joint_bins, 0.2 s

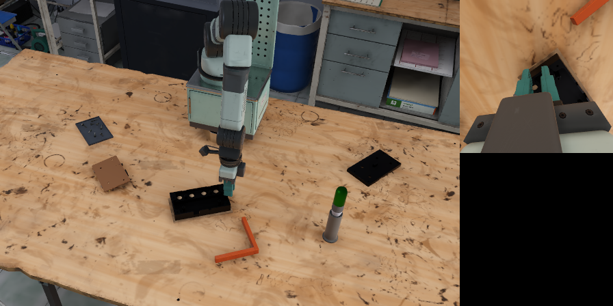R joints -26 49 -5 122 21 10 -91, 359 119 57, 0 0 -100, 100 8 0, 19. Camera 1398 423 1161, -72 -21 -66, -30 95 3

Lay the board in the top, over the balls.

129 127 127 130 128 126 128 62
